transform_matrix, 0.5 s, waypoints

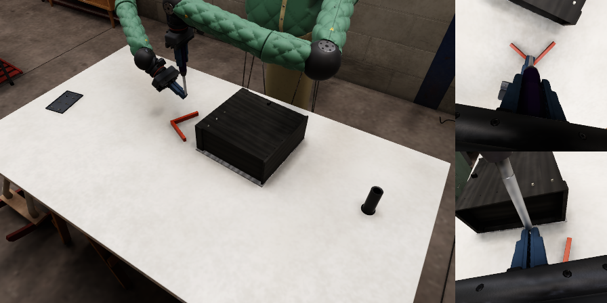R 660 -135 921, 0 87 -50, 100 -1 0, 2. L 659 -122 1080, 0 0 -100, 100 6 0, 27. Base. Camera 1524 628 1758, -59 -38 -71, -54 84 0
right matrix: 0.005 1.000 0.004 0.660 0.500 -0.006 0.866 -0.135 0.866 -0.003 -0.500 0.921; gripper: 0.002
left matrix: -0.057 0.998 0.003 0.659 0.998 0.057 0.000 -0.122 0.000 0.003 -1.000 1.080; gripper: 0.027
base: 0.000 0.000 0.000

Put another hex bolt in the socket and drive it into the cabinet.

right matrix: 0.004 1.000 0.005 0.660 0.504 -0.006 0.864 -0.137 0.864 -0.001 -0.504 0.920; gripper: 0.009
left matrix: -0.057 0.998 -0.005 0.659 0.998 0.057 -0.002 -0.122 -0.002 -0.005 -1.000 1.083; gripper: 0.018
